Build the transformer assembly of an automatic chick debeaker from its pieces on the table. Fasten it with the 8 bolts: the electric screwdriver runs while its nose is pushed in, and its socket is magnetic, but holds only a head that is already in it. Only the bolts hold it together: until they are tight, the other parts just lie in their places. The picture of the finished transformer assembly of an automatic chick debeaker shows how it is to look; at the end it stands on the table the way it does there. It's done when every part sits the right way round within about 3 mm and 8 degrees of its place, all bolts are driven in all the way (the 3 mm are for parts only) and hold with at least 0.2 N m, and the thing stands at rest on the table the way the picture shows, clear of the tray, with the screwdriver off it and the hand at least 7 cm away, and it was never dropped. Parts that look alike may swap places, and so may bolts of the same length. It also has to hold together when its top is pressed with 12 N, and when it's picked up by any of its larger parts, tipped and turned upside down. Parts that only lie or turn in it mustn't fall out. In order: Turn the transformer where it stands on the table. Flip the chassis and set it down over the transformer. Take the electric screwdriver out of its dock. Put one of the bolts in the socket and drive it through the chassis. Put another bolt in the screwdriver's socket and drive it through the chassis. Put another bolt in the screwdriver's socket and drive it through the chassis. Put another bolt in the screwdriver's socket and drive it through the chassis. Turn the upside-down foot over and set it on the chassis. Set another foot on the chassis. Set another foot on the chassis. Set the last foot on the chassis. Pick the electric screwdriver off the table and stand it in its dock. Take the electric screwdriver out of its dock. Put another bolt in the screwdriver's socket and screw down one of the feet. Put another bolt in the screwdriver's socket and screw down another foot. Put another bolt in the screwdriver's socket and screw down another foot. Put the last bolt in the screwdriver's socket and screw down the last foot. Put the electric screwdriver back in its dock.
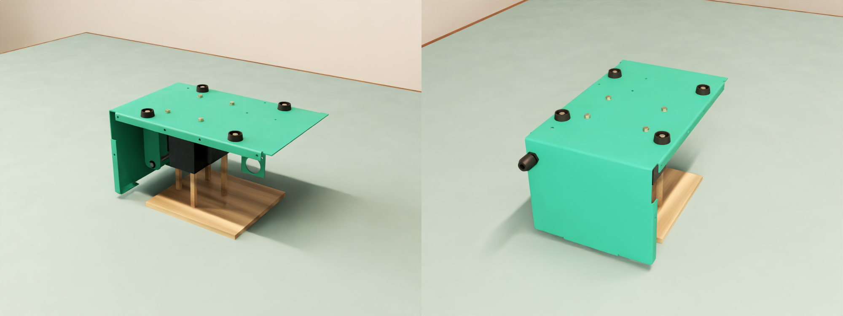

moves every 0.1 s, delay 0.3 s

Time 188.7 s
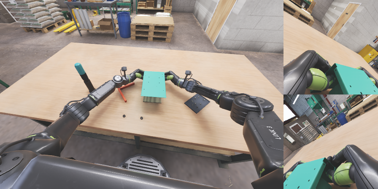C551 R533618386404526510510495599000t516544622i521550625m505550624r488549622l472549609e594576292 L512618388596526493491505400000t515456623i521450624m504450624r488451621l471450609e426600302 E509550

Ri500503500m500503500r501503500l500503500 Li500498500m500497500r500496500l500495500
Lt500501501i500498501r500495500l499494500
Lt500503501i500497501m501498501l500494500
Rt500498501i500502501m500501501r500504500l500505500 Lt500504501m501498501
Rt499496501r499504500l500505500 Li500498500r500499501
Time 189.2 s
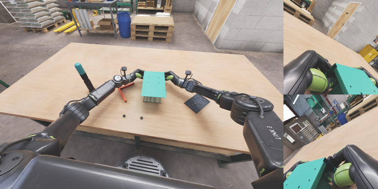C551 R533618386404526510509496599000t516541623i521555625m505556624r488554622l473555609e594576292 L512618388596526493491504400000t515459623i521446624m503445624r488445621l472445609e426600302 E509550

Ri500502501m499501501 Lt500502501
Rt500497501i500501500m499501500l500502500
Rt500498501
R500498499 Lt500501500
hold
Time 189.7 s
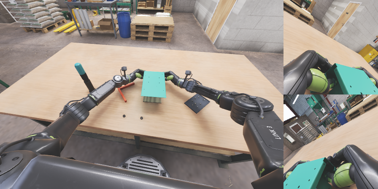C551 R533618386404526510509496599005t515537623i521557626m504557625r488559622l473560609e594575292 L512618388596526493491504400006t515463624i521443625m504442625r488442622l472440609e426600302 E509550

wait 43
Rt500498500i500502500m500502500r500502500l500502500
L499499499
R501499499 L498498499
R503498498 L497498499
R504498498 L497498500
R504497498 L496498499
R505497499 L495497499
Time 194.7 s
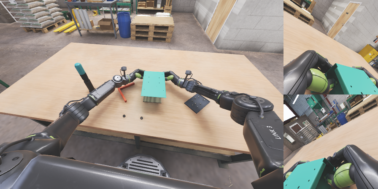C551 R533618386404526510509496599011t515534624i521560626m504560625r488561622l473562609e594575292 L511618388596526493491504400007t515464624i521443625m504442625r488442622l472440609e426600302 E509550

R505498499 L495497499
R504498498 L496497499
hold
hold
hold
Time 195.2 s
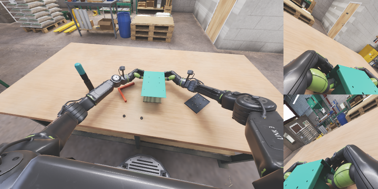C551 R535618386404526510509495599011t515534624i521560626m504560625r488561622l473562609e595575291 L509617388596526493491504400007t515464624i521443625m504442625r488442622l472440609e424600302 E509550

hold
R500499499
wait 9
Rt500499500i500501500m500501500r500501500l500501500 Lt500501500i500498500m500498500r500498500l500499500
Rt500491500i500510500m500510500r500509500l500509500 L499499499t500511500i500488500m500488500r500491499l500490500
R501498499
R503498499 L497498500m500492500r500491500l500491500
R507497498 L494497500
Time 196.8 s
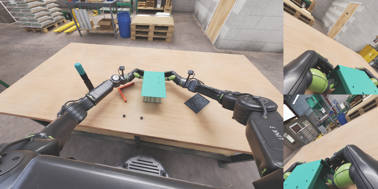C551 R536618385404526510509496599012t515533624i521560626m504561625r488561622l473563609e595575291 L509617388596526493491504400009t515465624i521441625m504441625r488441622l472439609e424600302 E509550

R512496497 L488496500
R517495497 L483496500
R521490496 L479491501e488493500
R523483496 L477485501
R524474495 L476476501
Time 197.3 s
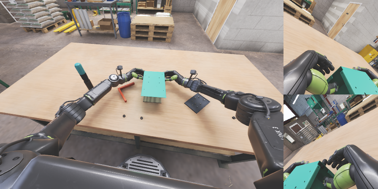C551 R540617385404526510509496599030t515525624i522570626m504570625r488570622l473571609e597574291 L505617389596526493491504400030t515475624i521431625m504431625r488430622l472428609e422600301 E509550

R524467494 L476468500
R525465488500502499500 L475462496500500501500
R524469478499504498500 L475462490500499501500
R523473469498505498500 L475463484499498501500
R523475464498506498500 L474463480499497502500e463469487
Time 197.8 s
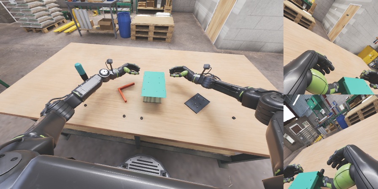C551 R553605383404526511510496599030t515525624i522570626m504570625r488570622l473571609e605566287 L492605389596526493492504400030t515475624i521431625m504431625r488430622l472428609e413594300 E509550

R522477461499506498500 L474464478499497502500
R521478461499506498500 L474466477499497502500
R521479462498507498500 L474466477499498502500
R521479462498506497500 L474464478499497502500
R518482468498505498500 L475465479499497502500
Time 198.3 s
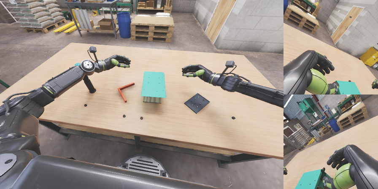C551 R565592366407530521521498598030t515525624i522570626m504570625r488570622l473571609e624554267 L478586380596529497497503400030t515475624i521431625m504431625r488430622l472428609e393579294 E509550

R512487478499503499500 L476466479499498502500
R507493488499502499500 L479472482499498502500
R503497495 L485480487
L492489492500499501500
L497494496
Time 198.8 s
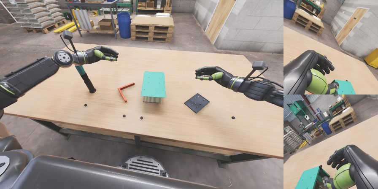C550 R575583351411534530531500595030t515525624i522570626m504570625r488570622l473571609e633546246 L464568369594533502502501400030t515475624i521431625m504431625r488430622l472428609e379564282 E509550

hold
L500499499
hold
hold
hold
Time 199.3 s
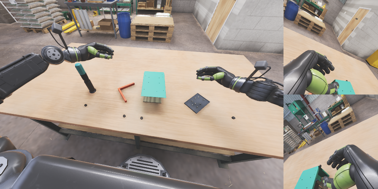C551 R575583350411535530532500595030t515525624i522570626m504570625r488570622l473571609e633545244 L461564367594534504504501400030t515475624i521431625m504431625r488430622l472428609e376560277 E509550

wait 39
R500496499 L500496499e500495501
R500489499e499489501 L500489499e500488501
R499481499 L500481499e500481500
R499475499 L500475499e500476500
R500473499e500473501 L500473499e501473500
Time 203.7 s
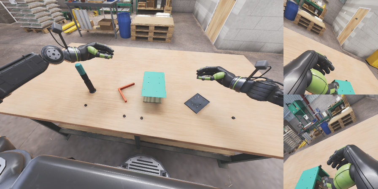C551 R575582350411535530532500595030t515525624i522570626m504570625r488570622l473571609e633545244 L461563367594534504504501400030t515475624i521431625m504431625r488430622l472428609e376560277 E509550

R500473499 L500474499e501474500
R500477499 L500478499e501478500
R500485499 L500484499
hold
hold
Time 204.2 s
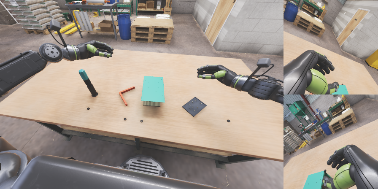C551 R575581350411535530532500595030t515525624i522570626m504570625r488570622l473571609e632543244 L461562367594534504504501400030t515475624i521431625m504431625r488430622l472428609e376559277 E509550

hold
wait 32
E504499
E524493
E555485
E587475
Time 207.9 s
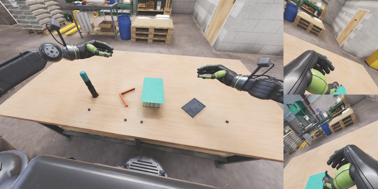C551 R575580350411535530532500595030t515525624i522570626m504570625r488570622l473571609e632542244 L461561367594534504504501400030t515475624i521431625m504431625r488430622l472428609e376558277 E509550

E608469
E612468
E596473
E564482
hold
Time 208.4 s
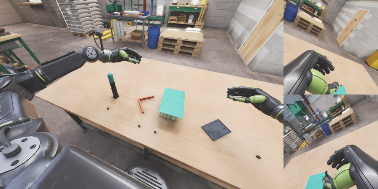C545 R608582320424535556559500581030t515525624i522570626m504570625r488570622l473571609e630544202 L505563371591534475473501404030t515475624i521431625m504431625r488430622l472428609e397560312 E527545

hold
hold
hold
hold
hold
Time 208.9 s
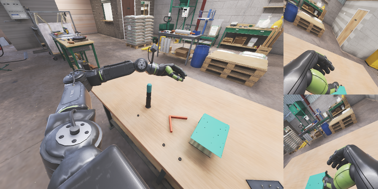C540 R633584277448535578583500556030t515525624i522570626m504570625r488570622l473571609e614546159 L553565360577534446442501419030t515475624i521431625m504431625r488430622l472428609e431562342 E546540

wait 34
Lt502500500i500498501
Lt522492499i501484501m500490503r500497501
Lt544470489i503458494m500469504r499485503l498493500
Lt549451473i505440480m500438493r497455497l494481498
Lt528440459i504451477m501430475r496442485l490464488
Lt497447459i503472482r496449477l491459478
Lt487468475r498472482l495473483
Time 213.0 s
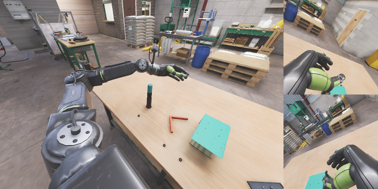C540 R633584277448535578583500555030t515525624i522570626m504570625r488570622l473571609e613546158 L553565360576534445442501419039t549459620i523401624m504409630r487420624l471424609e431562342 E547540

Lt492488490i501492492m500493493l498488490
Lt494496498r500493493l499495494
hold
L499498499t496498500
L499497498500498501500
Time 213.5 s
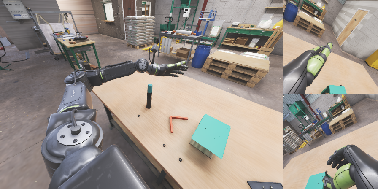C540 R633584277448535578583500555030t515525624i522570626m504570625r488570622l473571609e613546158 L553565360576534445442501419030t560398575i527359599m505347603r483359602l461380589e431562342 E547540

L499495496500495501500
L498493494501491501500
L498491492502488503500t501500500
L499489491502486503500
L500488491501484503500
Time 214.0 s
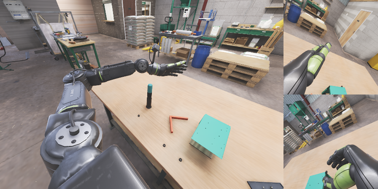C540 R633584277448535578583500555030t515525624i522570626m504570625r488570622l473571609e613546158 L553564359579535449446500416030t556396575i527357597m504346602r483355597l460377585e431561342 E547540

L501487491501482503500
L501487491501482503500t498499500
L502487491501482503500
L502487491501482503500
L502487491500482503500t501500500
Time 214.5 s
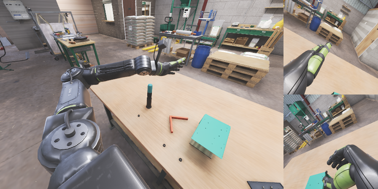C540 R633584277448535578583500555030t515525624i522570626m504570625r488570622l473571609e613546159 L554559356587541475472500404031t557397575i527356597m504346602r483355597l460377585e430558342 E547540

L502488491500482503500e534492511
L501489492500483503500
L498493494500483502500t499500500
L491500499500484501500t498499500
L484506504501484498500
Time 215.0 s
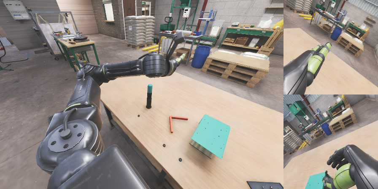C540 R633585277448535578583500555030t515525624i522570626m504570625r488570622l473571609e613546159 L555553352589546505506500400030t557397575i527356597m504346602r483355597l460377585e444557347 E547540

L476514511502485495500t500499500
R498498500 L470521516502486494500t500500499
L466524520503486493500t501500500e471511493
L465525521504486492500
L465526521505486492500
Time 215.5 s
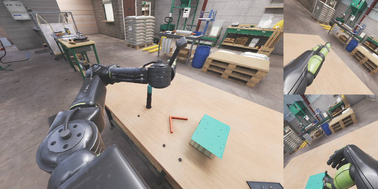C540 R633585277448535578583500555030t515525624i522570626m504570625r488570622l473571609e613546159 L546556356585542532535501406030t556396574i527356597m504346602r483355597l460377585e451557349 E547540

L468526518504487493500
L473519515504489494500t498499500
L479515512504491495500e488509495
L482514511503492496500e490518494
L481514511503492496500t501500500e490526492
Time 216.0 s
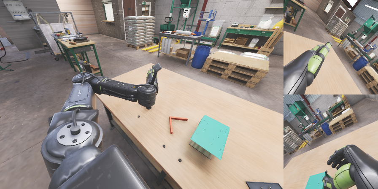C540 R633587277448535578583500555030t515525624i522570626m504570625r488570622l473571609e614547159 L529571368579527556558501418030t557397574i527356597m504346602r483355597l460377585e437564344 E547540

L480513511503492496500e489527490
L480514511503492496500e490528488
L480514511504492496500t499500500e490529486
L478517513505491496500e490533483
L475519514505490495500t499500500e490537479
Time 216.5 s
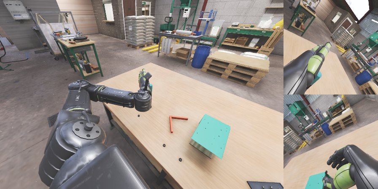C540 R633584277448535578583500555030t515525624i522570626m504570625r488570622l473571609e613546159 L518576375571517568569501428030t557396574i527356597m504346602r483355597l460377585e430572340 E547540

L474518515505489495500e492537476
L475518514505489496500e495537475
L479516512505491497500t499499500e498533477
L485512508504493497500t501500500e499524482
L491505504t501500500e501514489
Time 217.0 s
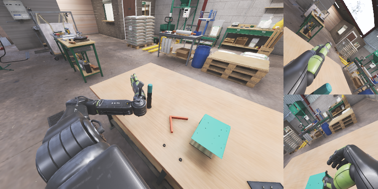C540 R633584277448535578583500555030t515525624i522570626m504570625r488570622l473571609e614546159 L505585383559505581581501441030t556397574i527356597m504346602r483355597l460377585e425589330 E547540

L496502501t500500501
Lt499500500
hold
hold
hold
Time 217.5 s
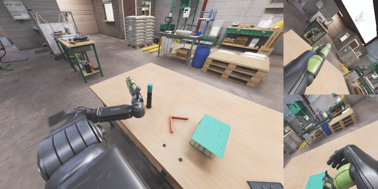C540 R633584277448535578583500555030t515525624i522570626m504570625r488570622l473571609e614546159 L500590387552500585585501448030t556396574i527356597m504346602r483355597l460377585e424600322 E547540

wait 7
L502500501
L506503504e509512497
L512507507e518523493
L518510511e527530489
L524512515500499500500e535533487
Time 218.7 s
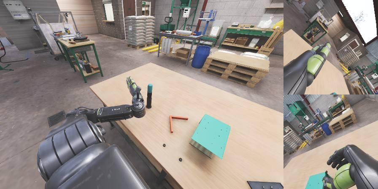C540 R633584277448535578583500555030t515525624i522570626m504570625r488570622l473571609e614546159 L500590387552500585585501448030t555396574i527356597m504346602r483355597l460377585e424600322 E547540

L528514517e541531488
L529514517e542528488
L526512516e540523487
L522509513e536517489
L518506511e531512491
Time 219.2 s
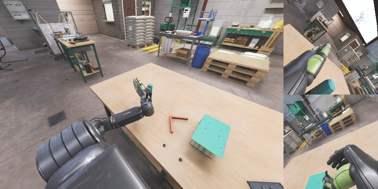C540 R633584277448535578583500555030t515525624i522570626m504570625r488570622l473571609e613546159 L513597395551500586586501449030t555396574i527356597m504346602r483355597l460377585e440616317 E547540

L514503508
L510500505
L505499503
L502499502
hold
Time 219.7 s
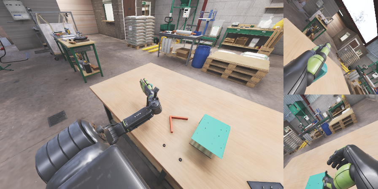C540 R633584277448535578583500555030t515525624i522570626m504570625r488570622l473571609e613546159 L523601401551500586586501449030t555396574i527356597m504346602r483355597l460377585e458624312 E547540

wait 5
Li499504504m500501501
Lt503502501i498520513m500512510r500505505l500501501
Lt506504502i497544515m500537518r501524515l502511509
Lt507506504i497553504m500555511r503548515l505531514
Lt507506503i498540494m500553498r503552502l507545507
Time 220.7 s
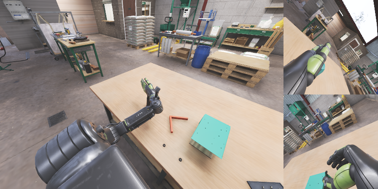C540 R633584277448535578583500555030t515525624i522570626m504570625r488570622l473571609e613546159 L525601402552500586586501448029t555396574i527357598m504347602r483355597l460377585e460624313 E547540

Lt504504502r502537495l505539497
Lr501517495l503521494
Lt501501502m500503498r501508497
Ll501503498
Li500510495m500512494r501512493l500503498
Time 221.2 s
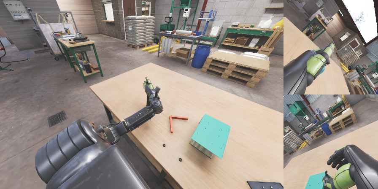C540 R633584277448535578583500555030t515525624i522570626m504570625r488570622l473571609e613546159 L525601402551500586586501449000t564403578i523418605m504412613r486414609l467423596e460624313 E547540

Lt499500500i500513493m500515492r501514492
Li500513493m500514492r500513492l500501500
Li499511491m500512490r500511491
Li499509491m500510490r500510490
Li500508490m500509489r500509490
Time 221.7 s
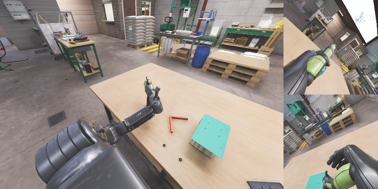C540 R633584277448535578583500555030t515525624i522570626m504570625r488570622l473571609e613546159 L525601402552500586586501448000t565404580i523428600m505425606r488430601l468431591e460624313 E547540

Li500507490m501507489r500499501
Li500506490m501507489
Li500503495m500507488
Li500500499m500501499r501501498l501505495
Lt498499500i500501499m500501498l501506495
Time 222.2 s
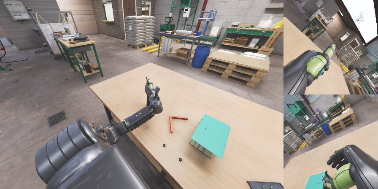C540 R633584277448535578583500555030t515525624i522570626m504570625r488570622l473571609e613546159 L525601402552500586586501448000t564404580i523443586m505442590r487444590l468431591e460624313 E547540

Lt497498499i500501498m500501498r500503497
Lt496498499r500503497l500504498
Li500502496m500502496r500503496l500504497
Lt496499500r500503496
Lt496498499m500502496l501503498
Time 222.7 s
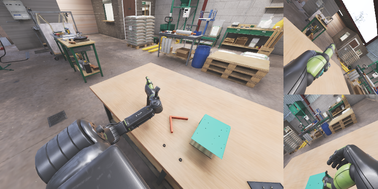C540 R633584277448535578583500555030t515525624i522570626m504570625r488570622l473571609e613546158 L525601402552500586586501448000t563403580i522446583m505445586r488442590l469436587e460623313 E547540

Lt496498499i500502497r500502497
Lt497499499m500502496r500502497
Li500502497
Lt499500500i500501496r500502497
Lt499500500i500501496m500502496
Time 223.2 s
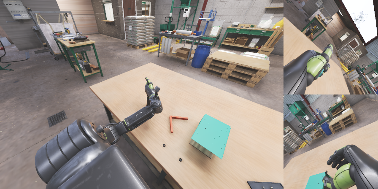C540 R633584277448535578583500555030t515525624i522570626m504570625r488570622l473571609e613546158 L524601402552500586586501448000t557401578i522448581m505448585r488446586l470439585e460623313 E547540

Li500501496r500502497l500502499
hold
Li500501496r500502497
Lm500501496
Li500501496l500502499
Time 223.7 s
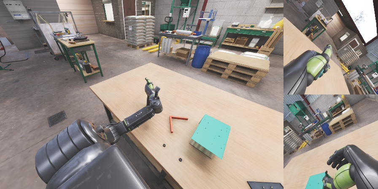C540 R633584277448535578583500555030t515525624i522570626m504570625r488570622l473571609e613546158 L524601402552500586586501448000t554400578i522449580m505449584r488448585l470440585e460623313 E547540

Lm500501496r500502497
Li500501496
Lm500501496
Li500501496r500502497
Lm500501496
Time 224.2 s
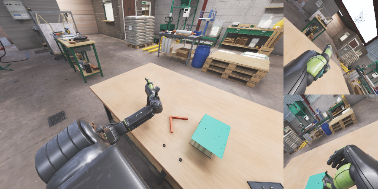C540 R633584277448535578583500555030t515525624i522570626m504570625r488570622l473571609e613546158 L524601402552500586586501448000t554400578i522450579m505450583r488449584l470442585e460623313 E547540

Li500501496l500502499
Lr500502497
Li500501496m500501495
Lr500502496
hold
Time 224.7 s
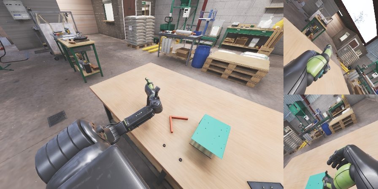C540 R633584277448535578583500555030t515525624i522570626m504570625r488570622l473571609e613546158 L524601402552500586586501448000t554400578i522452579m505451583r488450584l470442585e460623313 E547540

Li500501496m500501495
Ll501501499
hold
Li500501496m500501495
L500500499499500499500l500502499
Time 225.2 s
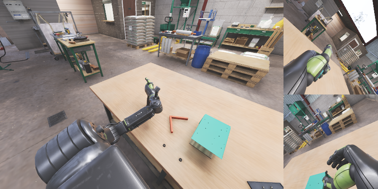C540 R633584277448535578583500555030t515525624i522570626m504570625r488570622l473571609e613546158 L524601402552500586586501448000t554400578i522453579m505452582r488452583l470443585e459623313 E547540

L500499500498500499500r500501496
L499498503496500499500i500501495
L499496505495499499500r500501496
L499493506495499499500m500501495
L499490507495499499500r500501497l500501499
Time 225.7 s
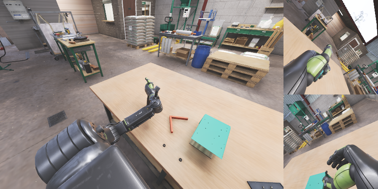C540 R633584277448535578583500555030t515525624i522570626m504570625r488570622l473571609e613546158 L525601403552501585585501448000t554400578i522454578m505454581r488452583l470444584e460623313 E547540

L498485506496500500500i500500495r500501496l500501499
L498482504497500500500m500500495l500501499
L498476502r500501496l500501499
L499470500498500500500i501500495m500500495l500501499
L499463500r500501496l500501499e508490514
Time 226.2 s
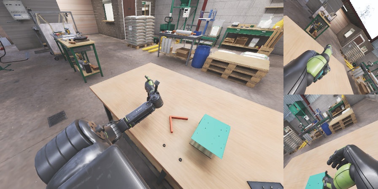C540 R633584277448535578583500555030t515525624i522570626m504570625r488570622l473571609e613546158 L524598407552507585586495448000t554400578i522455577m505455581r488454582l470445584e462622316 E547540

L499460499499500501500m500500495
L500459496500501501500i500500495r500501496l500501499
L502462491500503500500m500500494e506489512
L506469483500507500500r500501496
L509477476500511500500i500500495l501501499
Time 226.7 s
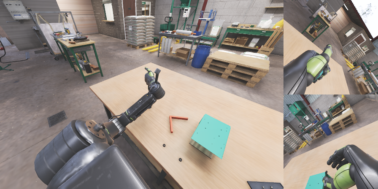C540 R633584277448535578583500555030t515525624i522570626m504570625r488570622l473571609e613546158 L524582407552509585586494449000t554400578i522456577m505456580r488455581l470447583e466617322 E547540

L512485468500514500500m500500494r500501496
L515491463500516499500l500501499e489504496
L517494461500517499500i500500495l500501499
L517494462501518500500m500500494r500501496
L516494462501518499500l500501499e488503496
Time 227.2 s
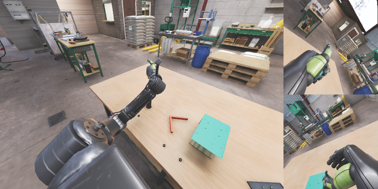C540 R633584277448535578583500555030t515525624i522570626m504570625r488570622l473571609e613546158 L529568397564508576577495436000t554400578i522457576m505457579r488456580l471448583e466615324 E547540

L516494461501518499500i500500495r500501496
L517494461500518500500l500501499e492501499
L518494461500518500500r500501496
L519494462501517500500i500500495m500500494l500501499e496499501
L519494462501517499500r500501496
